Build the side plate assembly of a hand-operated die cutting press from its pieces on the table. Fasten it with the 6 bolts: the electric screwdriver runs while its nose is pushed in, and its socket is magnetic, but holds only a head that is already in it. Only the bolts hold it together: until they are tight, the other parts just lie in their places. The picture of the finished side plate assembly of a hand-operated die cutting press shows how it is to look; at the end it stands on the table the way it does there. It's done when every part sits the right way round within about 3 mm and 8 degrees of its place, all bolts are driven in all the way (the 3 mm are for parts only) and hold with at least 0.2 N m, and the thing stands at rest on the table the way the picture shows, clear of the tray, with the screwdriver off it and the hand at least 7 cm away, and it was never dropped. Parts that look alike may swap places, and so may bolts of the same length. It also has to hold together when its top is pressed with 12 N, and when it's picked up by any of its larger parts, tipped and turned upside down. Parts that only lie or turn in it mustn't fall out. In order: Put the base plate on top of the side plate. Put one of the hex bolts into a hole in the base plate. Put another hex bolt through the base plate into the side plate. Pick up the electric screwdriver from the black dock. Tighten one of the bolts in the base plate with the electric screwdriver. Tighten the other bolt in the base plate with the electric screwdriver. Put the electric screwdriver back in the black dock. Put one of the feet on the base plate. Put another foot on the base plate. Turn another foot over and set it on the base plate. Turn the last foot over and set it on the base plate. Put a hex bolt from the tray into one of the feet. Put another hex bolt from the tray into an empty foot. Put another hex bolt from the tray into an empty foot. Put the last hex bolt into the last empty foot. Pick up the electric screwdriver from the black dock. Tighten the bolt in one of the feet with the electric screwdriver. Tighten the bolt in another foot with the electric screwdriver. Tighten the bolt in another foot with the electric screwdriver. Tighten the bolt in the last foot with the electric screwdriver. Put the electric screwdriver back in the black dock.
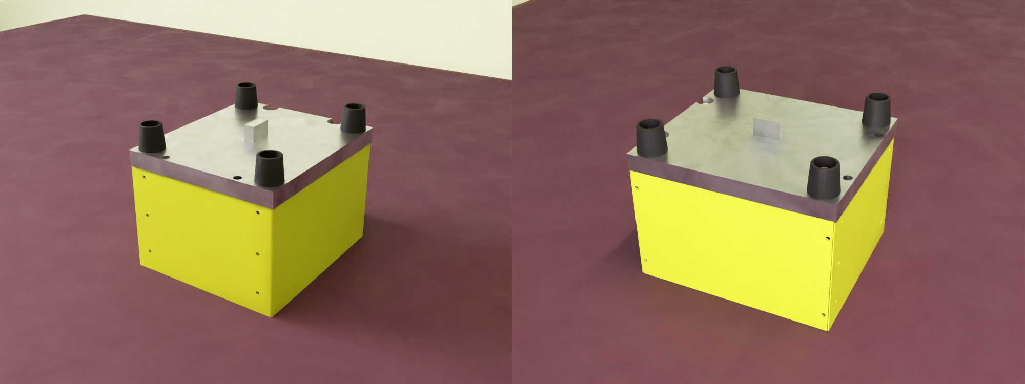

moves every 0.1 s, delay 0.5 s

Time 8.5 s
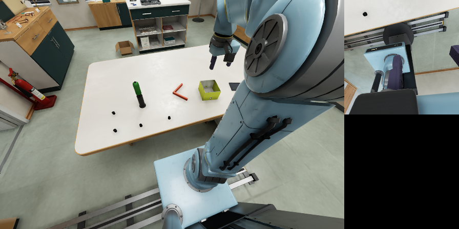C555 R543571362500600500595500530072e535513281

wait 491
B500499500
B500494500
B500486500
B500476500
B500468500
B501461500
B501455500
B500449500
B500443500
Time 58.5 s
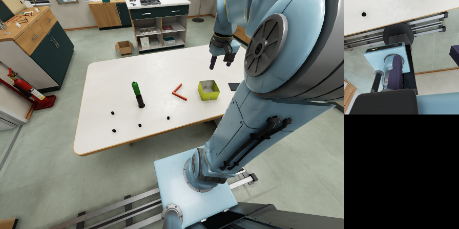C555 R543571362500600500595500530072e536513281

B500439500
B501437500
B501435500
B500433500
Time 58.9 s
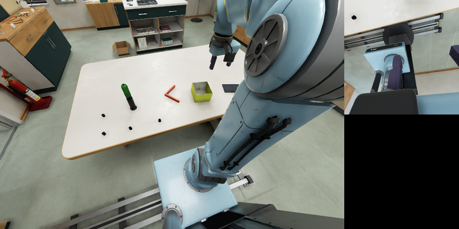C555 R543571362500600500595500530072e536513281

B500434500
B501435500
B501437500
B500441500
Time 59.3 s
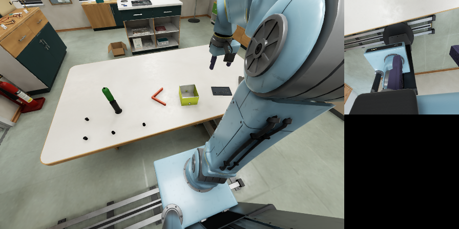C555 R543571362500600500595500530072e535514281

B500445500
B500451500
B500457500
B501463500
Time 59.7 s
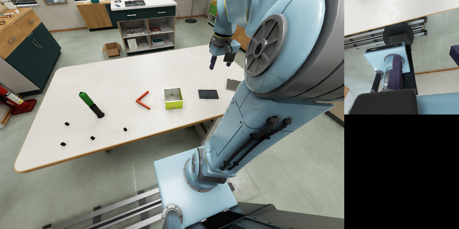C555 R543571362500600500595500530072e535513281

B501471500
B500479500
B500487500
hold
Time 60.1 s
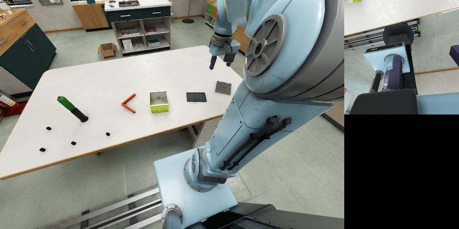C555 R543571362499600500595500530072e535514281

hold
hold
hold
hold
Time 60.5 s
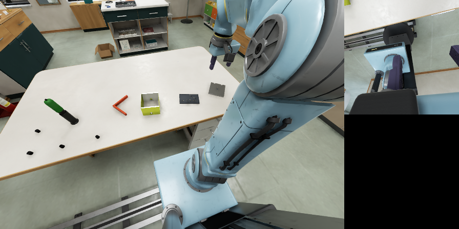C555 R543571362499600500595500530072e535514281

hold
hold
hold
hold
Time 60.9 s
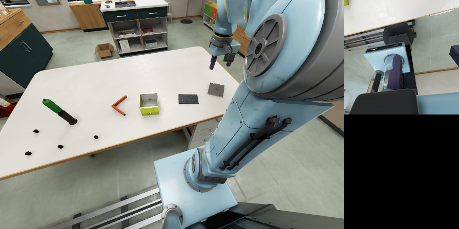C555 R543571362500600500595500530072e536513281

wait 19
R502502503500500500460
R507507510500501500460
R513515519500502500460
R519525528500504500463
R522531534500507500500
R523534536500509500500
R524534535500510500500
R525535536501511500500
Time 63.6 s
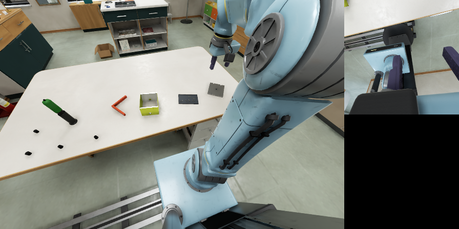C555 R544572364500600500596500529055e536514283

R525536538501511500500
R525536536500511500500
R525536535500511500500
R524536534501511500500
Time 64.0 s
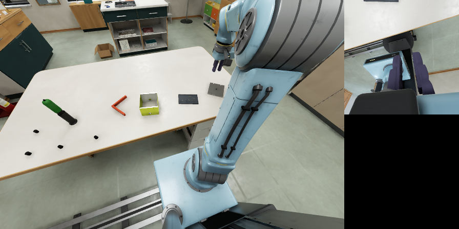C555 R554585378499600500598501520017e539517300

R525538534501511499500
R525539534501511499500
R523539533501510500500
R522540532500510500500
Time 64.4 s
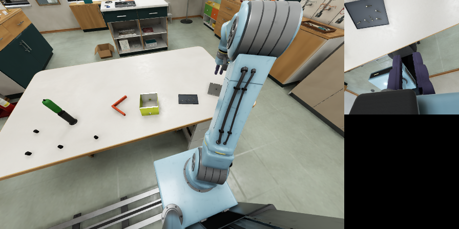C555 R565600394499600500600501504018e544524319

R522542531500511500500
R518542527501510500500
R515543523501509500500
R509540517501506500500
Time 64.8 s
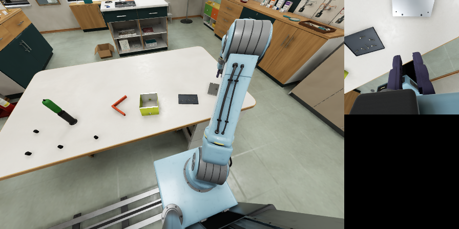C555 R575617409500600500599500488018e550536337

R506535510501504500500
R503527505
R501518502
R499508501
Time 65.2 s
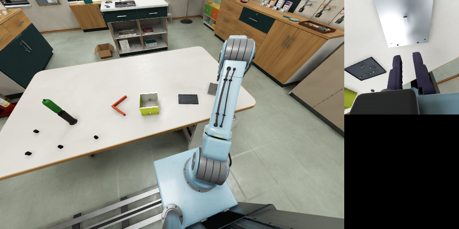C555 R585635422500600500596500473018e556553352

hold
hold
hold
hold
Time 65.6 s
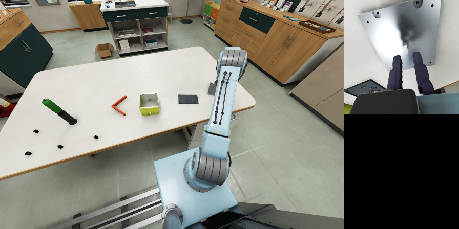C555 R588650427499600501594501466018e559564359

hold
hold
hold
hold
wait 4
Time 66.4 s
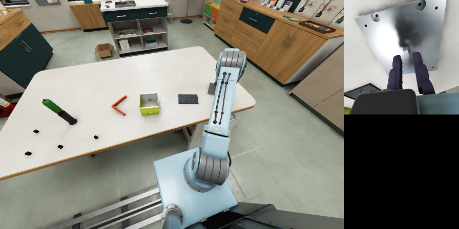C555 R587652427499600501594501466018e559565360

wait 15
R500502499
R500507499499500499500
R499510499
R499510499
R501508499
R501506500
R501504500
R502502499
hold
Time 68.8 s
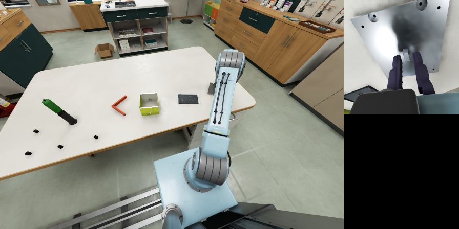C555 R587655427500600500594500466018e558566360

R502501499
R502501499499500500491
R501501499500500500483
R500501500500500500500
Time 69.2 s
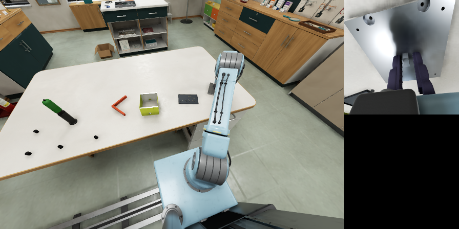C555 R587658427500600500594500466018e559567361

R499500500
hold
hold
hold
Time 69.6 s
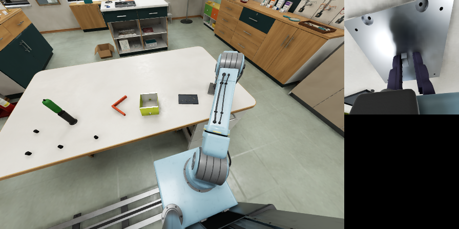C555 R588658426500600500594500466017e559567361

hold
hold
hold
hold
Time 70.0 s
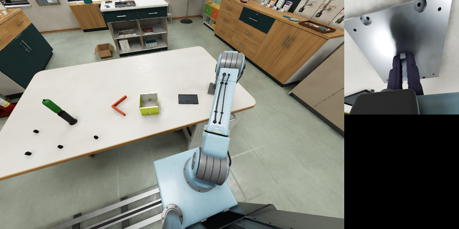C555 R588658426500600500594500466007e559567361

hold
hold
hold
hold
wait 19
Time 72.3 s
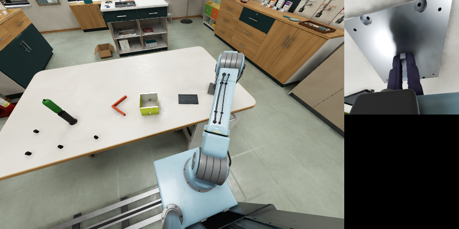C555 R588658426500600500594500466007e559567361

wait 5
R500495500
R499487500
R492478497500503500500
R480472494500507500500
R470475491500511500500
R465480489500515500500
R467486488500518499500
R470489489500519500500
R473491491500518500500
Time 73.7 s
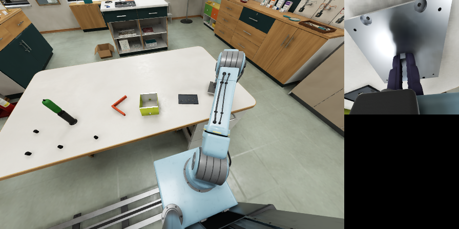C555 R586653426500600500593500465007e558564359

R473492491500518500500
R471493490500518500500
R473494490500518500500
R473494490500518500500
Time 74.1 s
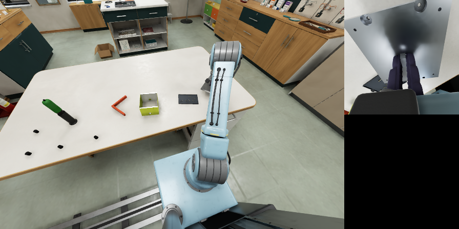C555 R572645421500600500583500444007e546554355

R473493491500518500500
R473493491500518500500
R473494490500518500500
R473493490500519500500
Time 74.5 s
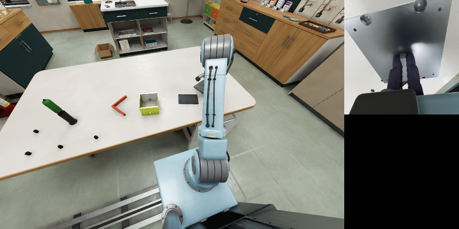C555 R560642417500600500564500423007e537548351

R472494491499518500500
R472494491499518500500
R472493490500518500500
R473493490500518500500
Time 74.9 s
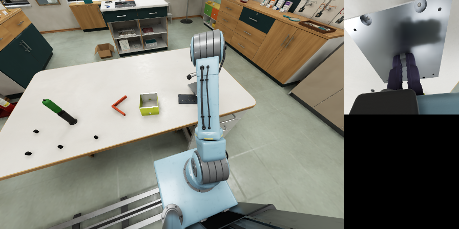C555 R548640413500600500540500408007e527544347

R472493490500519500500
R473494489500518500500
R473494489500518500500
R473494490500518500500
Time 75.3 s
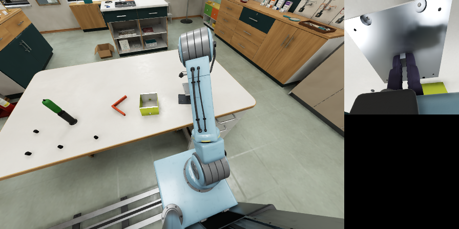C555 R536638408499600500512500401007e517542343

R473494491500518500500
R473494491500518500500
R472495490500518500500
R472494489500518500500
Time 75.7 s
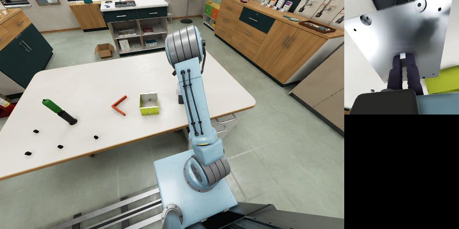C555 R524635404499600500483500401007e508540337

R473493489500518500500
R473492490500518500500
R473493490500518500500
R473494490500518500500
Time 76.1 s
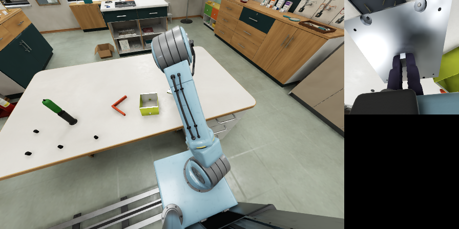C555 R512633400499600500456500410007e499539332

R473494489500518500500
R473493489500518500500
R473493489500519500500
R472495489500519500500
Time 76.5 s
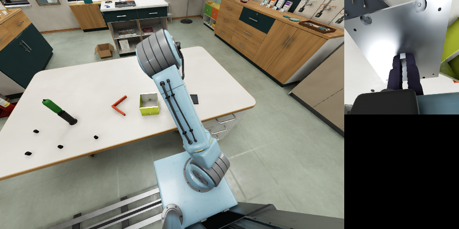C555 R499631395499600500433500426007e490539325

R471497489500518500500
R467499488500517500500
R464501486500516500500
R467506487500513500500
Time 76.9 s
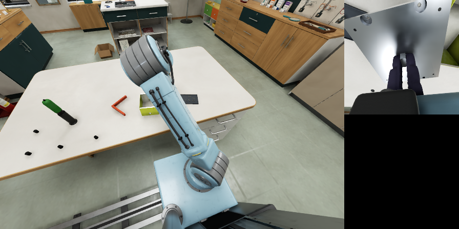C555 R487629390499600501415500448007e482540318

R475512490500507500500
R484514494500504501500
R493513497
R499508500500500500500
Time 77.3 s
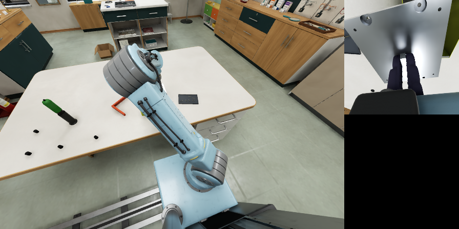C555 R474628385499600500403500474007e473543311

R500503501
hold
hold
hold
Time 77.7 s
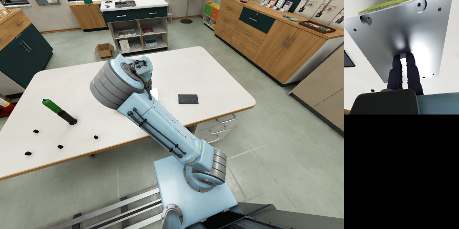C555 R462633381499600500401499488007e466547307

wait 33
R500498499500501500500
R501499499
R501501500
R501502500499500499500
R500502500
R500501500500500500500
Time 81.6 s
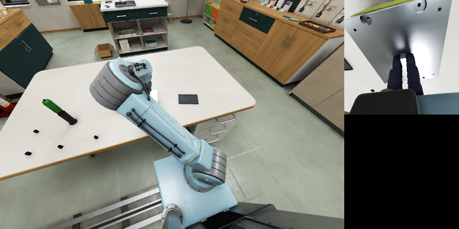C555 R462635381499600500401499488007e465549307

R500500500
hold
R500499500
hold
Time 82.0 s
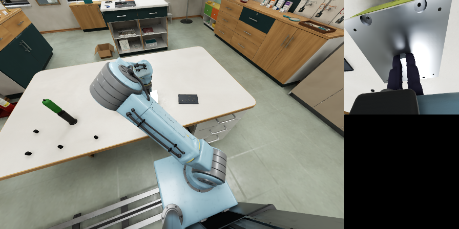C555 R462636381500600500401500489007e464549308

hold
hold
hold
hold
hold
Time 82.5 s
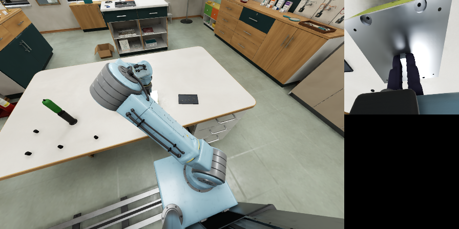C555 R462637381500600500401500489007e464550308

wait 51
R499498499
hold
hold
R500499500
R500501500
hold
hold
hold
hold
hold
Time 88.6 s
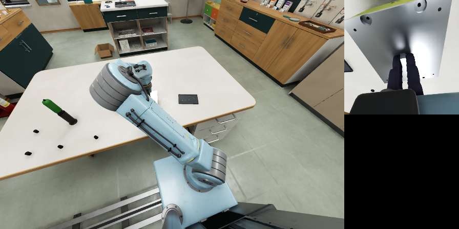C555 R462637381500600500401500489007e464550308

hold
hold
hold
hold
hold
hold
R500500500
R500501500
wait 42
R500502500500500500514
R500502500500500500509
hold
hold
hold
R500501500
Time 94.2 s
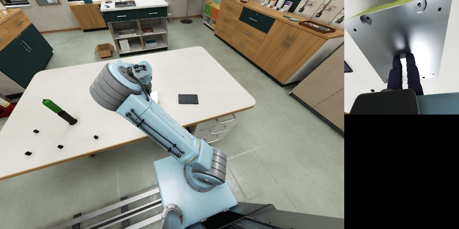C555 R462638381500600500401500489007e464550308

R500500500
hold
hold
hold
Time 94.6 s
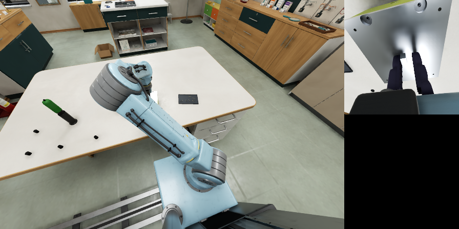C555 R462638381500600500401500489017e464550308

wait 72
R502496500
R504489501
R512484503500497500500
R525482506500493500500
R537487508500489500503
R541497509500485500500
R541504510500482500500
R540507509500482500500
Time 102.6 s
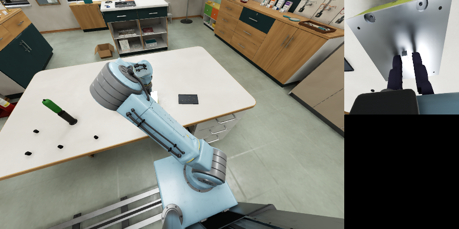C555 R463635381500600500401500489017e465549308

R540509509500481500503
R539511510500481500495
R540511510500482500500
R539510509501482500500
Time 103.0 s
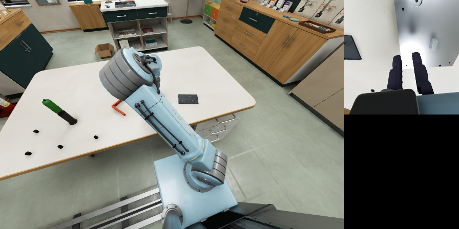C555 R477630384500600500404500472017e474543312

R540509509501481501500
R540509509500482501500
R541510510500482500500
R540511510500481500500
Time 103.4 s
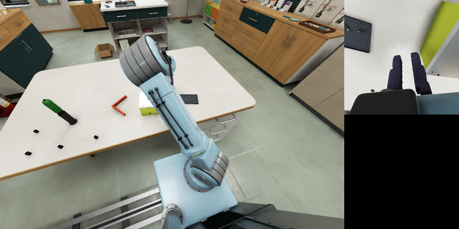C555 R495634388500600501416500446016e484540320

R539514510500481500500
R537517510500482500500
R532520508500485500500
R526524506500489500500
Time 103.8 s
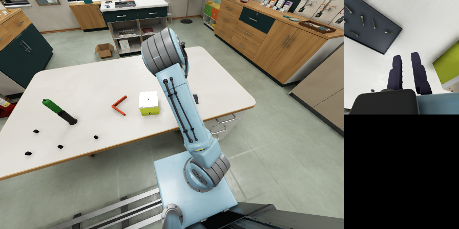C555 R512639393499600501434500425015e495539329

R517524504500493500500
R507520501
R502513499
hold
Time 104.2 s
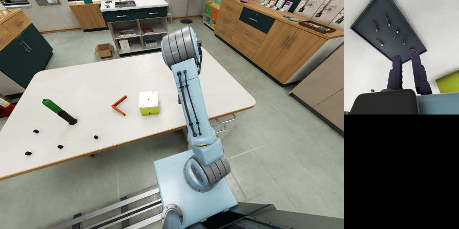C555 R530645397498600501458500409015e508541339

hold
hold
hold
hold
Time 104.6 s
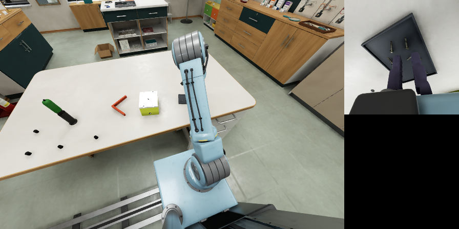C555 R538655399498600501469500405015e514546346

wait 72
R499502500500497500500
R499506500500493501500
R499507499500493501500
R500505499
R499504500
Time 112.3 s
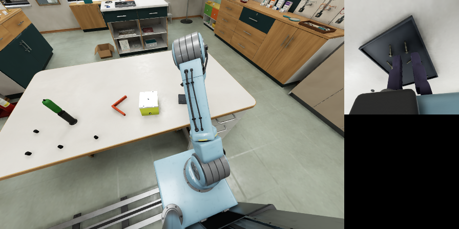C555 R538656398499600501469500405015e514547347

R500503500
R500502499
hold
R500501499
